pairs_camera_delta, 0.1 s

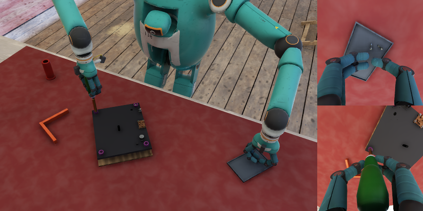R -267 -59 1105, -2 72 69, 70 50 -50, 18, tips 0 -18 145, 12 19 146, -12 16 146. L 373 210 1057, -1 71 71, 81 42 -41, 4, tips 0 11 129, 12 -10 131, -12 -10 130. Base. Camera 918, 1 -71 -70

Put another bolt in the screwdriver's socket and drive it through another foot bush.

R: position x=+0 y=+4 z=+5 rotation rx=+0.0 ry=+0.0 rz=+0.0 grip=-15 thumb thumb_x=+0 thumb_y=+22 thumb_z=-10 index index_x=+0 index_y=-21 index_z=-9 middle middle_x=+0 middle_y=-16 middle_z=-7 | L: position x=+8 y=-2 z=+11 rotation rx=+0.0 ry=-0.4 rz=-0.4 grip=+1 thumb thumb_x=+0 thumb_y=+1 thumb_z=+0 index index_x=+0 index_y=+0 index_z=+0 middle middle_x=+0 middle_y=+0 middle_z=+0 | base forward=+0 left=+0 turn_left=+0.0
